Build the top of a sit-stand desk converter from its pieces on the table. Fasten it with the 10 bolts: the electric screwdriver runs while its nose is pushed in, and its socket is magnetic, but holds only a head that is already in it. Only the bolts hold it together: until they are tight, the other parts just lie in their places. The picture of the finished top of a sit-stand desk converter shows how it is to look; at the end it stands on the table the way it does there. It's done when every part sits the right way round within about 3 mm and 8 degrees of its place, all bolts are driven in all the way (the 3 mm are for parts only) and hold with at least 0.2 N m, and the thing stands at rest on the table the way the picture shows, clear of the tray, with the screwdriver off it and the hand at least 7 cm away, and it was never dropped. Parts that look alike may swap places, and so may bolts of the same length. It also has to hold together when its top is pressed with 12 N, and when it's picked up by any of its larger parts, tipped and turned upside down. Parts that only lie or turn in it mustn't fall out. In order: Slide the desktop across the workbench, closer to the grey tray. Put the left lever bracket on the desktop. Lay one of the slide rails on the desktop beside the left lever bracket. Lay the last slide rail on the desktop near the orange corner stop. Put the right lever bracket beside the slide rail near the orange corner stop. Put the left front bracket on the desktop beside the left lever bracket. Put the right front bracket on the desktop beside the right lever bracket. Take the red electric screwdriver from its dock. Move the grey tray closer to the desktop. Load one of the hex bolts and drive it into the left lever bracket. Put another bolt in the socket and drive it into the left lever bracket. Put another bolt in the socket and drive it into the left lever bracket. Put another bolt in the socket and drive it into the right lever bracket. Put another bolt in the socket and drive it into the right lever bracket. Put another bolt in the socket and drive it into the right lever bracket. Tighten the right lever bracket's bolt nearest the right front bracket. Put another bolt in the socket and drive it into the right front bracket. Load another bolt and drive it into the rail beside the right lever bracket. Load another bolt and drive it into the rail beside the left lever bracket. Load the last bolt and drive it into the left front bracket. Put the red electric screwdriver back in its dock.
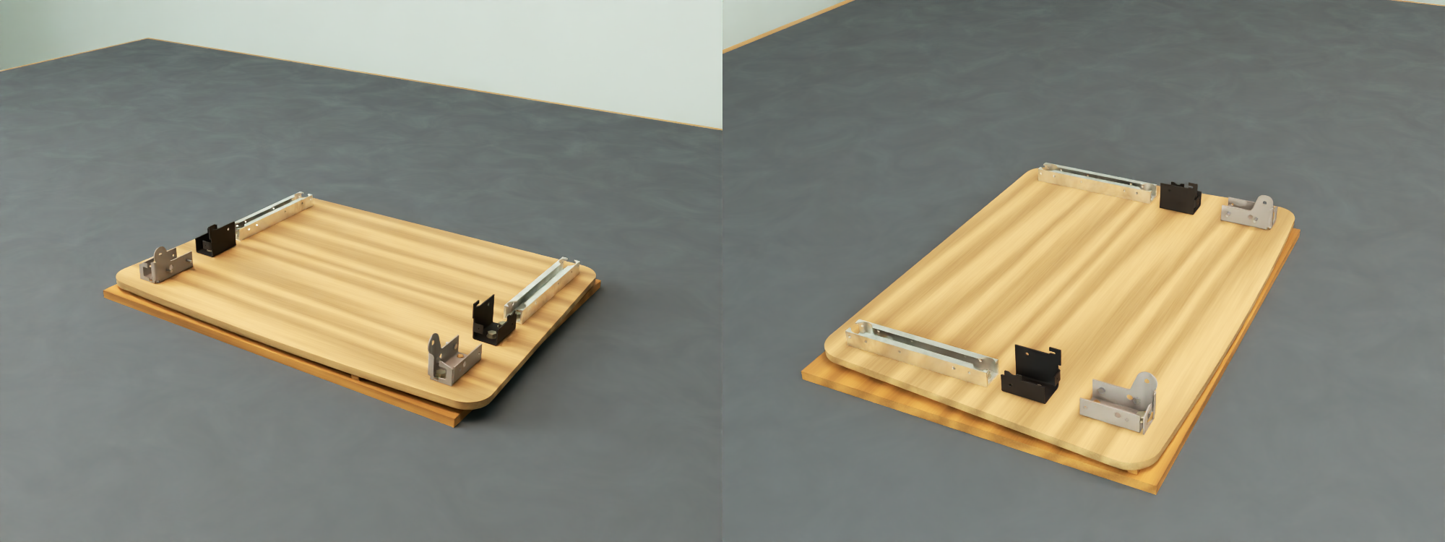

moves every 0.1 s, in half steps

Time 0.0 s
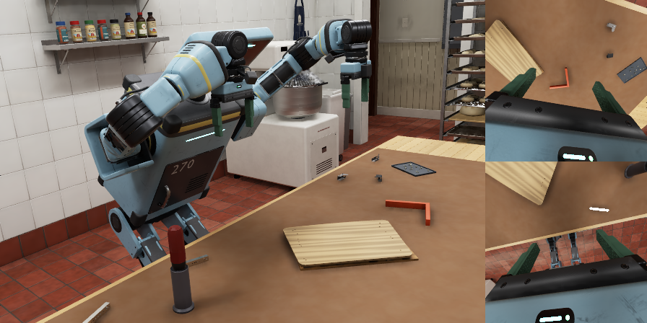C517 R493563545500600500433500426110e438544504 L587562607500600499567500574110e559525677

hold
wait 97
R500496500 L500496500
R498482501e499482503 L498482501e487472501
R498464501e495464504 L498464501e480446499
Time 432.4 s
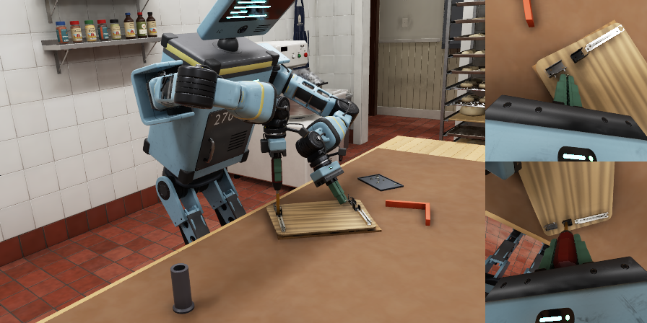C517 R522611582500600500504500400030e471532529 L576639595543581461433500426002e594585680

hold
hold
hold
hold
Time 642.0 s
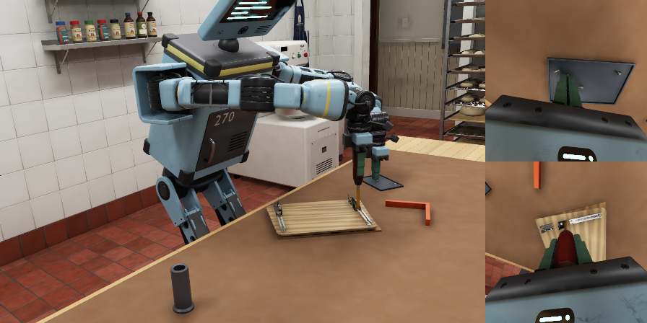C517 R583610580501600500503500400030e509543559 L620643659500600500515500401002e600562729

L500494500
R500500500 L502486499
R500502500 L499474498499502498500
R500504500 L495468491497506497500
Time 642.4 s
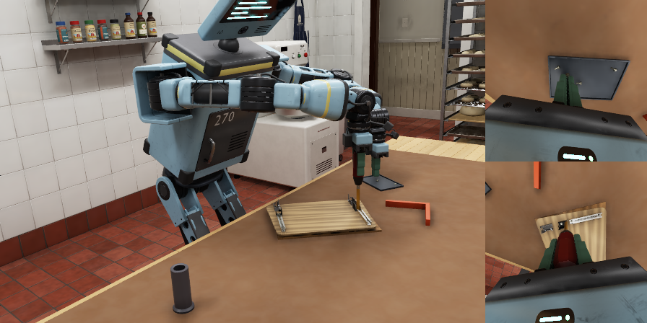C517 R583610580501600500503500400030e509543559 L620639659501600499514499401002e600561729

R500506500 L484468474492514495500
R500508500 L468474456486522492500
R500510500 L457482437482532488500
L450488425478538483500
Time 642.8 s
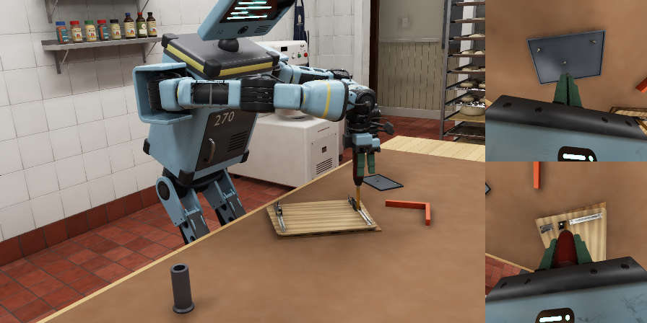C517 R583610580501600500503500400030e509543559 L614634650506599490498490401002e600560729

R500508500 L443492419477542479500
R500508500 L442492417478544476500e508512471
R500510500 L442490415479542474500
L444488416478540472500
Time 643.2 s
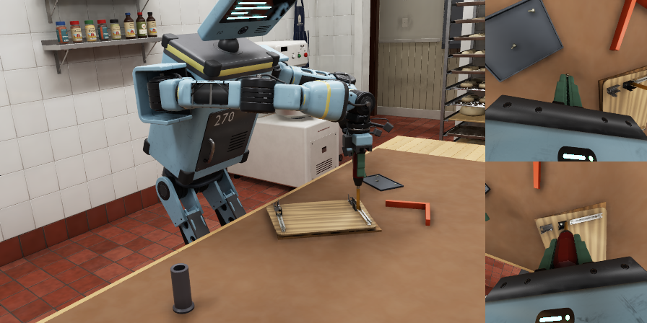C517 R583611580501600500503500400030e509543559 L601632632517594470463478410002e602563722

L448490419480540469500
L450490421481540469500
L446490420483538466500
R500510500 L444490421484536463500
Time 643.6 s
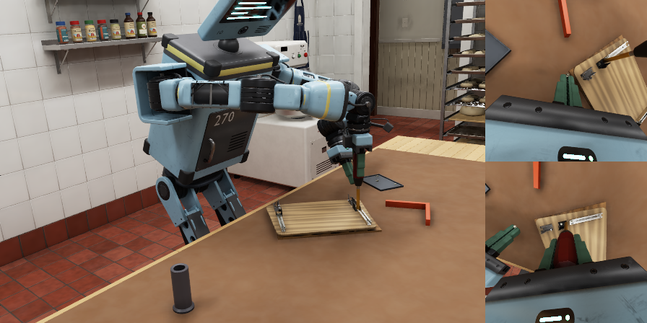C517 R583611580501600500503500400030e509543559 L587629612528581448430480432002e603570711

L446488420486534463500
L449490423488532462500
L456500436490524468500e490526435
L464512452493518475500
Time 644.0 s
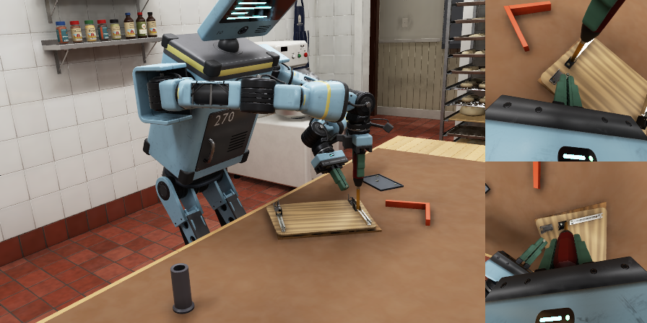C517 R583611580501600500503500400030e509544559 L576629596535568435414496450002e601577696

L481526473494512485500
L492538490497506493500
L497540497
L499534498
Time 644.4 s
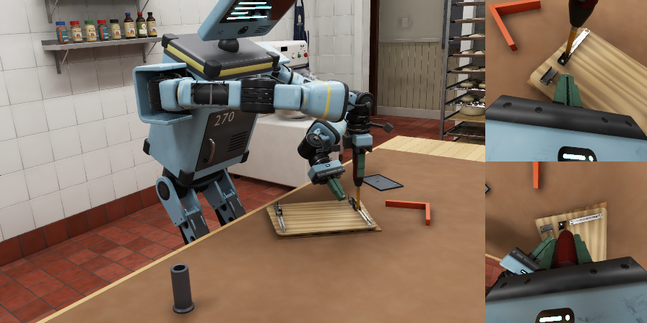C517 R583611580500600500503500400030e510544559 L574636594536564432412500453002e598582692

L501526502
L503516501
L502510499
hold
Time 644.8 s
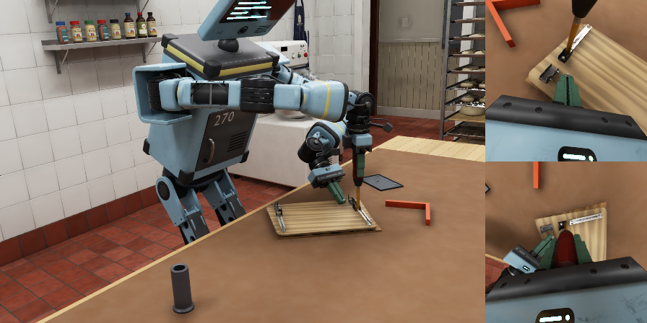C517 R583611580501600500503500400030e510544559 L575638594536564432411500453002e597584692

hold
hold
hold
R499510498
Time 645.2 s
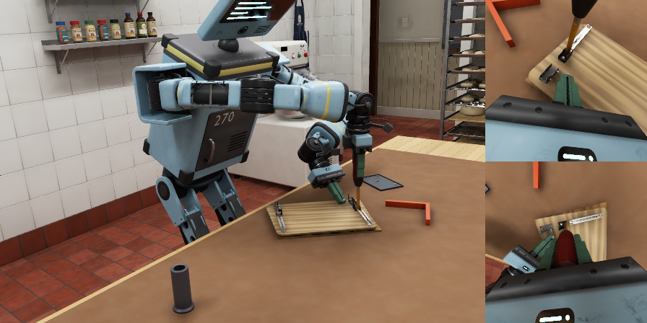C517 R583611580501600500503500400030e510544559 L575638594536564432411500453002e597584692

hold
hold
hold
R500510500
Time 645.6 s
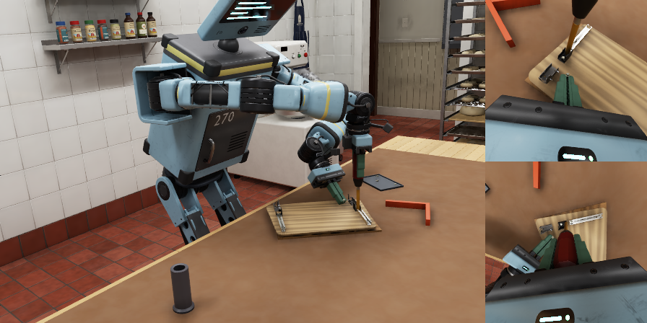C517 R583611580501600500504500400030e509544559 L575638594536564432411500453002e597584692

hold
R502508499
hold
hold
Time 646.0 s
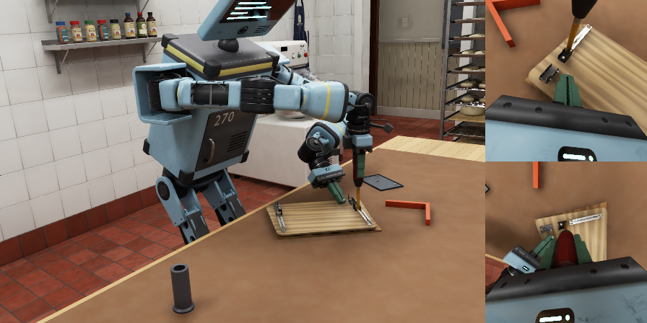C517 R583611580500600501503501400030e510544560 L575638594536564432411500453002e597584692

hold
hold
hold
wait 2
R500508500500498500500
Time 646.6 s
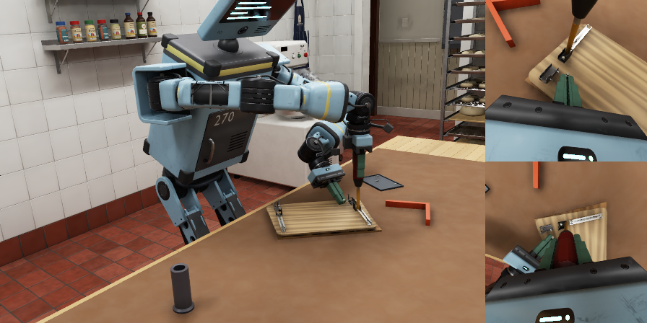C517 R583611580500600500503500400030e510544560 L575638594536564432411500453002e597584692

R500506500500494500500
R500498500500494500500
R500490500500494500500
R500484504500498500500
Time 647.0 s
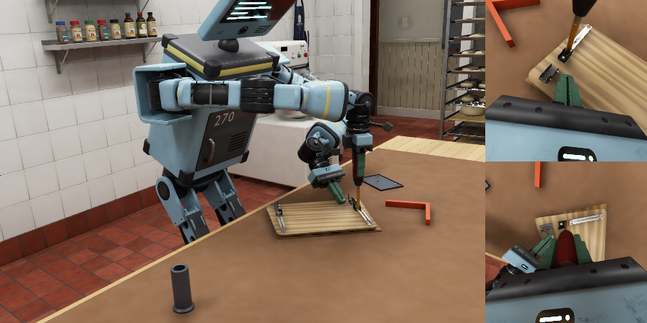C517 R583611580501600500508500400030e509543559 L575638594536564432411500453002e597584692

R500478511500502500500
R499486515500506500500
R500498517500506500500 L501510502
R501504513
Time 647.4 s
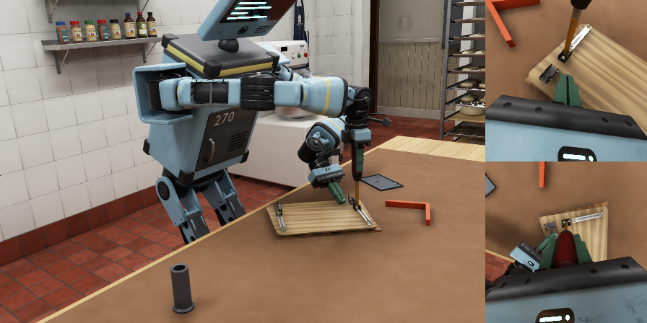C517 R583608583501600500504500400030e510542560 L575638594536564432411500454002e597584692

R502506506
hold
hold
R499500498500502500500
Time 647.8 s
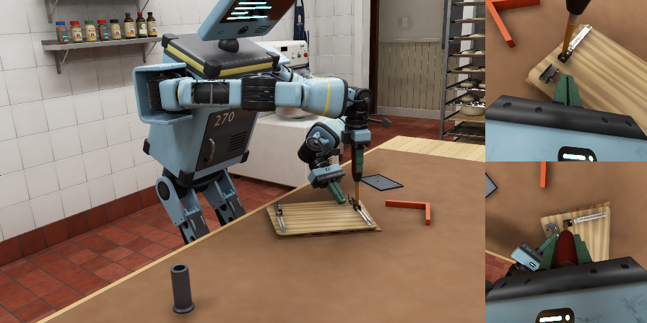C517 R583609584501600500504500400030e510542560 L575638594536564432411500454002e597584692

hold
hold
hold
R500502500
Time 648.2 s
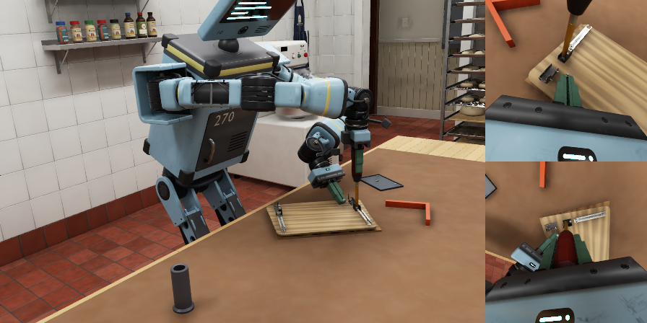C517 R583609584501600500503500400030e510542560 L575638594536564432411500454002e597584692

R500506500
R500508500
R502510499
R503510501
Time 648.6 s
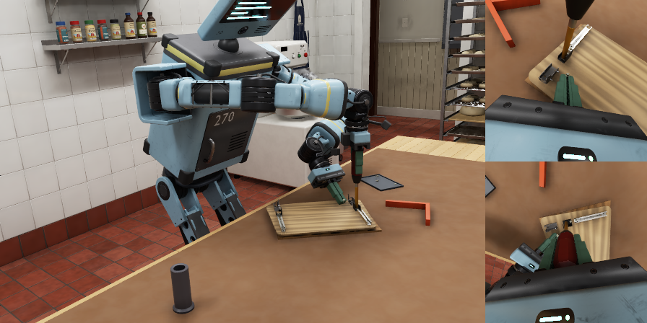C517 R583610584501600500503500400030e510543560 L575638594536564432411500454002e597584692

R503512501
R502512499
hold
hold
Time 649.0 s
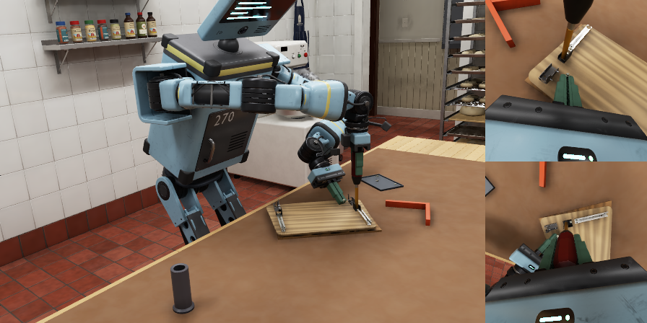C517 R583611584501600500503500400030e510544560 L575638594536564432411500454002e597584692

R500508500
hold
hold
R502508499
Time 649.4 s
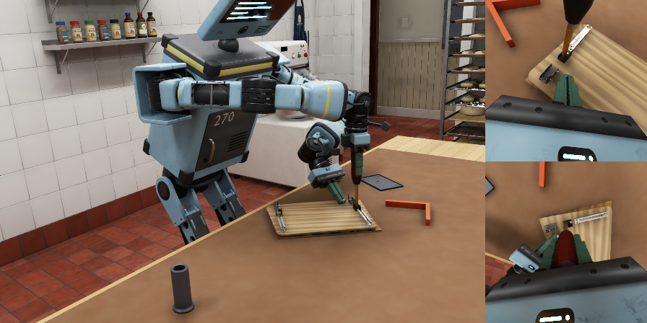C517 R583611584501600500503500400030e510544560 L575638594536564432411500454002e597584692

hold
hold
R499508498
hold
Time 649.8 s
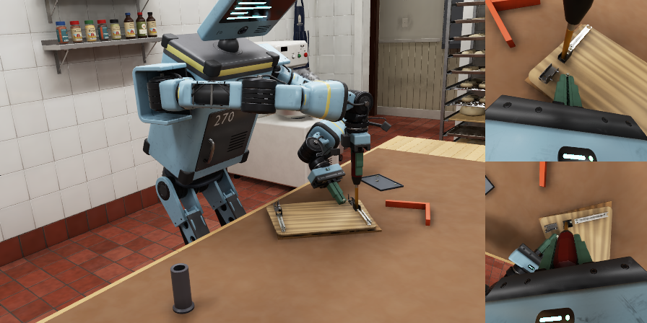C517 R583611584501600500504500400030e510544560 L575638594536564432411500454002e597584692

hold
R502508499
R502510499
hold
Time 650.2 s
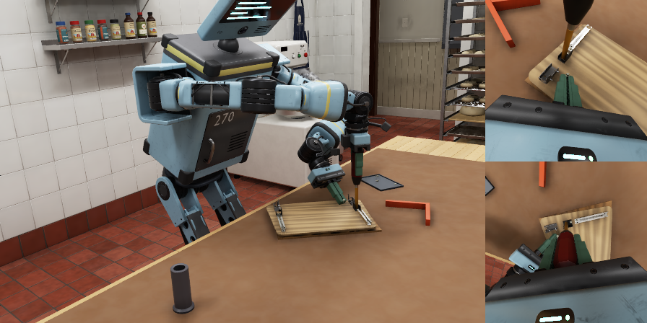C517 R583611584501600500503500400030e510544560 L575638594536564432411500454002e597584692

hold
hold
hold
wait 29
R500508500500498500500
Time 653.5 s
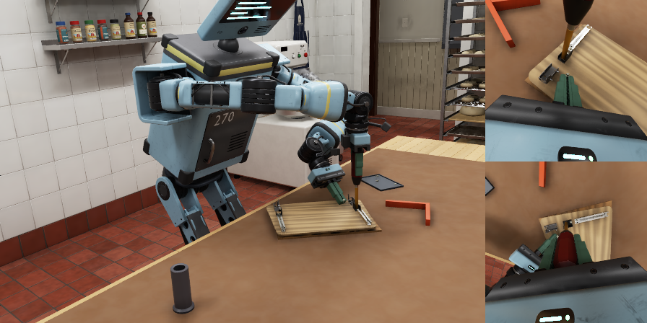C517 R583611584501600500503500400030e510544560 L575638594536564432411500453002e597584692

R500504500500496500500
R500498500502496499500
R502488499502496499500e500488500
R502474499500494500500
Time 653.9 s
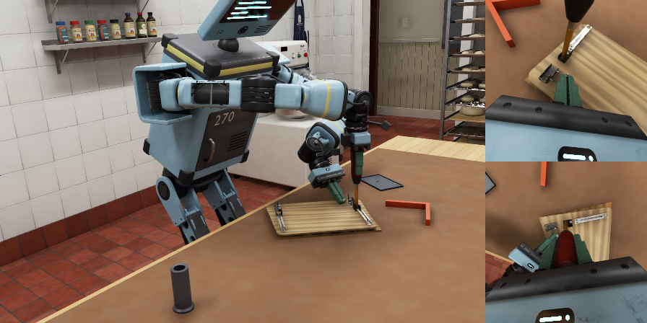C517 R583611584501600500506500400030e510543560 L575638594536564432411500454002e597584692

R497454499 L501506502
R487446499 L503496501
R473442497 L500484500500500500500
R458438497501502502500e470458467 L495468498495500498500
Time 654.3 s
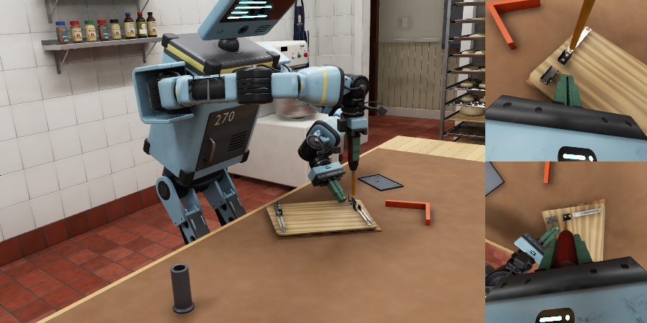C517 R580599584501600500508500400030e507537557 L575637594536564432411500454002e598583692

R445438497501504502500 L488464492490500495500
R437438498500504500500 L476462483480500488500
R435442499500504500500 L465462475470500484500
R442454501e461464470 L458462469462500480500
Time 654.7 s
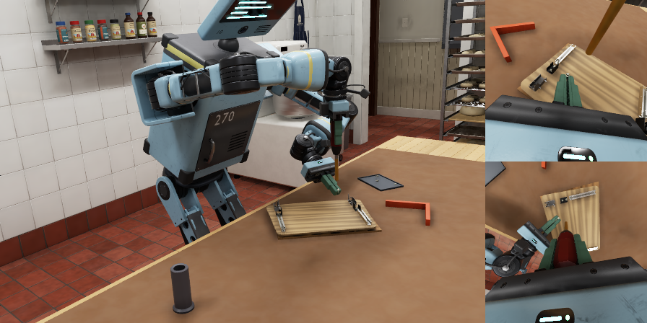C517 R566585583502600500505500400030e498528548 L569627589541547422411500454002e596586691

R451466502501502502500 L458466469457498478500e467548476
R464482501 L458472473461498481500
R481492501 L464478479470500484500
R491506499503502501500 L474492489480502488500
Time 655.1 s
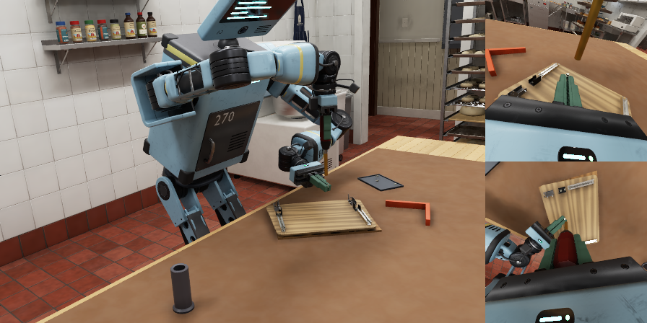C517 R559581583501600500504500400030e492523544 L561622585546522414412500453002e589595686

R498504501 L487494494489502494500
hold
hold
hold
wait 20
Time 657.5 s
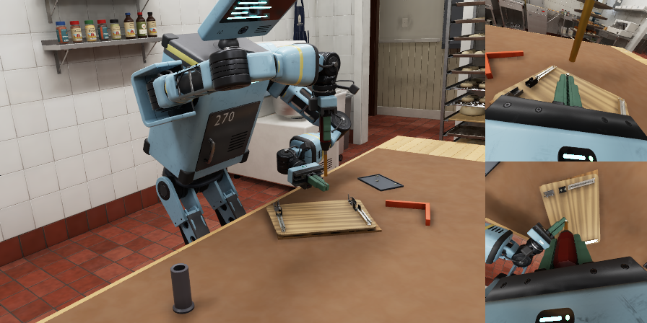C517 R559582583501600501503501400030e492524544 L559621584546516413411500454002e587597685

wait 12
R500502500
R500508500
R500514500
R500520500
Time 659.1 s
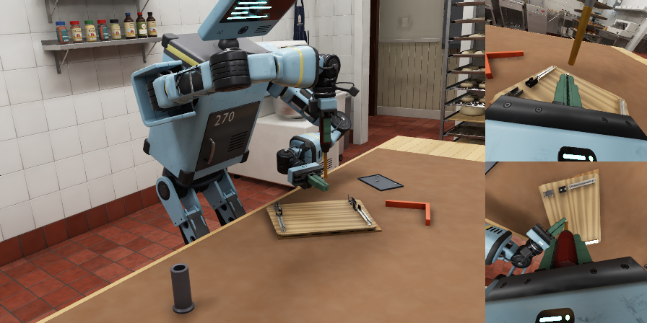C517 R559584583501600501503501400030e492525543 L559621584546516413411500454002e587597685

R500520500
R500516500
R500512500
R500506500
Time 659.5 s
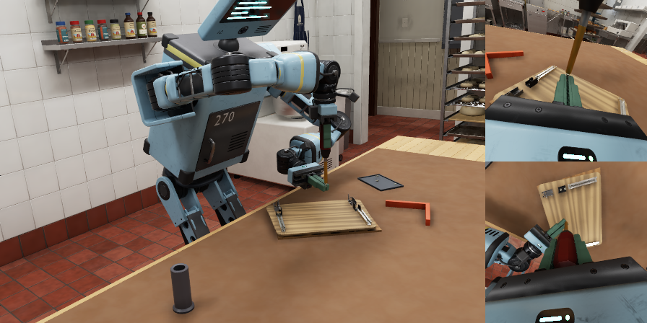C517 R559588583501600501503501400030e492527543 L559621584546516413411500454002e587597685

R500504500500494500500
R502502499498484501500
R503502501498472501500
R501502504500462500500
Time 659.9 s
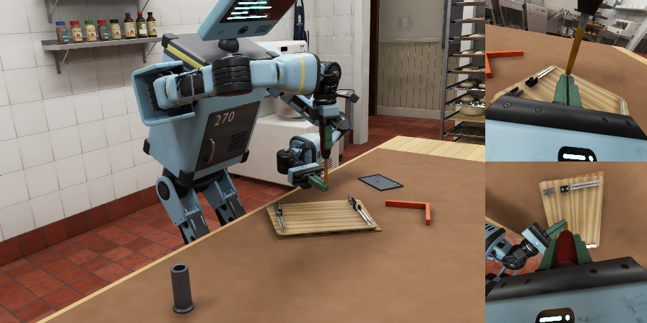C517 R560589583500600500515500401030e493528543 L559622584546517413411500454002e587597685

R500502504499456498500
R497502503499456498500 L497496499497500499500
R496500501500458500500e497500497
R497502499502466499500
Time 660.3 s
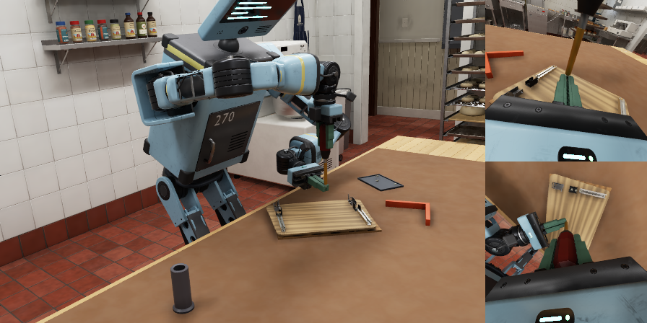C517 R559589584501600500547500412030e493529543 L559622584546516413412500453002e587597685

R499502498502478499500
R502500499500494500500 L502496499
R502502499500520500500
R502502499500550500500
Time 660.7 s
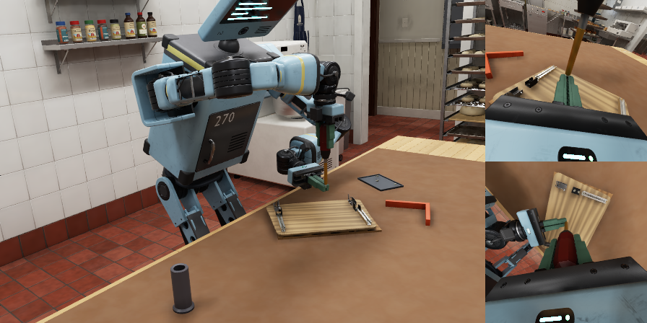C517 R559589584501600500550500413030e493529543 L559622584546516413411500454002e587597685

R500502500500574500500e499490503
R500502500500588500500
R500502500500596500500e499488503
R500506500503596501500
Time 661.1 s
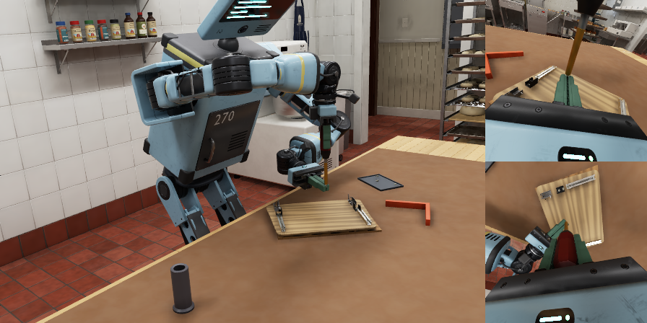C517 R559589583501600500488500401030e493527543 L559622584546516413411500454002e587597685

R500500500502594499500e499486503
R500500500500594500500
R498500501500578500500
R500500500500540500500
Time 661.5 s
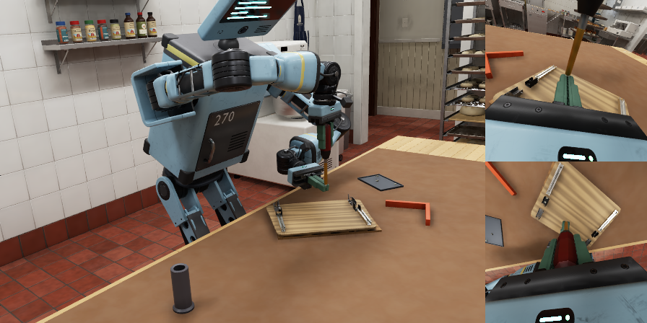C517 R559589583500600500429500430030e493525544 L559621584546516413411500454001e587597685

hold
R500502500
hold
hold
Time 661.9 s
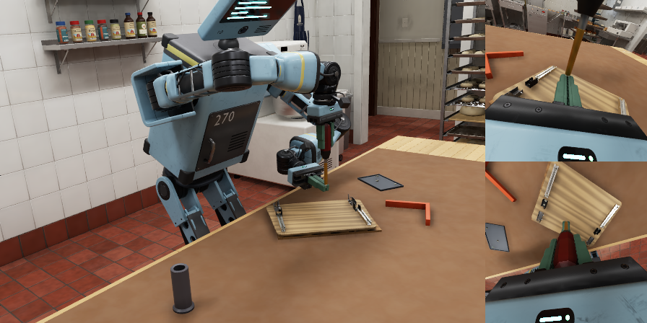C517 R559589583501600500426500433030e493524544 L559621584546516413411500454001e587597685

hold
hold
hold
hold
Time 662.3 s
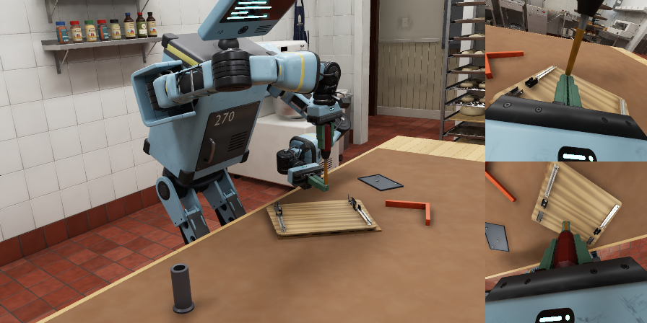C517 R559589583501600500426501433030e493525544 L559621584546516413411500454001e587597685

hold
R500500500
L500498500500500500514
L500498500500500500512
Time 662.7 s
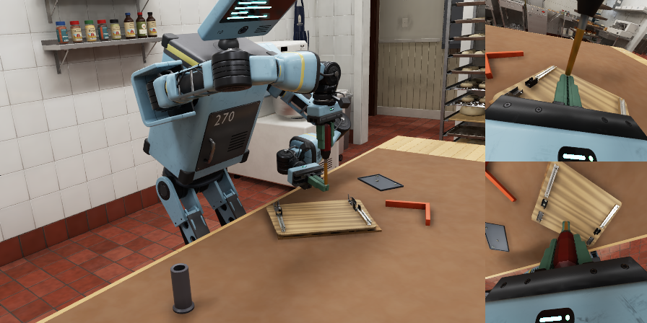C517 R559589583501600500426500433030e493525544 L559621584546516413411500454003e587597685

hold
hold
R500496500
R500492500
